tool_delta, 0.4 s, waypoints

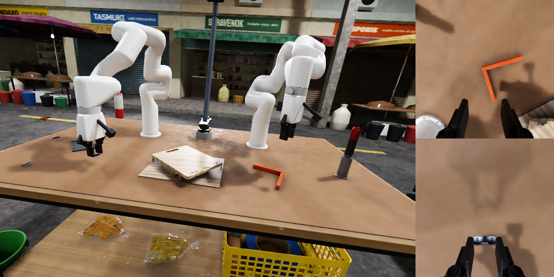R -439 322 730, 1 100 -1, -32 -1 -95, 31. L 332 201 735, 0 100 0, -70 0 -71, 46. Camera 391, 2 32 95, 100 -7 0

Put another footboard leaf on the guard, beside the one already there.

R550460474501501558489 L500500500
